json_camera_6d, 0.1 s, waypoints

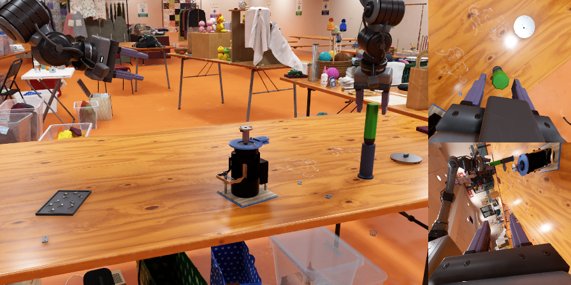R -182 -186 1008, 77 5 64, -25 95 21, 42. L 463 -102 1217, 18 81 55, 87 13 -48, 58. Base. Camera 1236, -1 -96 -29
{"right": {"position": [-0.182, -0.186, 1.008], "rotation": [0.592, 0.321, -0.739, -0.245, 0.945, 0.215], "gripper": 0.042}, "left": {"position": [0.463, -0.102, 1.217], "rotation": [0.464, -0.565, 0.682, 0.867, 0.133, -0.481], "gripper": 0.058}, "base": [0.000, 0.000, 0.000]}

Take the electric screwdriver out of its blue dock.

{"right": {"position": [-0.182, -0.185, 1.009], "rotation": [0.586, 0.326, -0.742, -0.255, 0.943, 0.213], "gripper": 0.042}, "left": {"position": [0.465, -0.095, 1.221], "rotation": [0.466, -0.564, 0.682, 0.867, 0.135, -0.481], "gripper": 0.057}, "base": [0.000, 0.000, -0.001]}
